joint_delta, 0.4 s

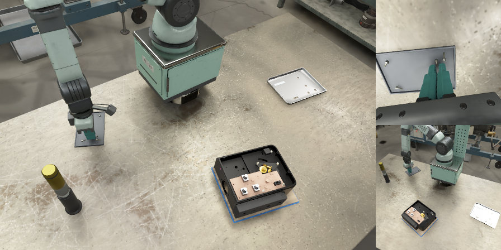R joints 98 56 19 124 99 -16 -74, 58 -395 24, 0 0 -100, 93 -37 0, 6. Camera 662 -489 829, -46 40 -80, 57 82 8

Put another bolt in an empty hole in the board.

R489510486494478510523502
